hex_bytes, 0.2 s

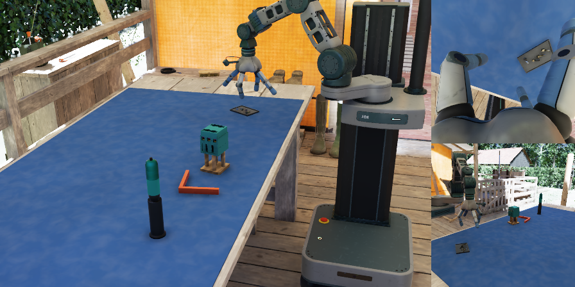R 122 689 2143, 1 100 0, 59 -1 81, 93, tips 0 -53 158, 124 0 138, 0 58 158, -124 0 138. Base. Camera 823, -1 40 92, 100 3 0

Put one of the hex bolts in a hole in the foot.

8D99D88FB8008008008DB8008607748008008008007A27F4800800800800800800
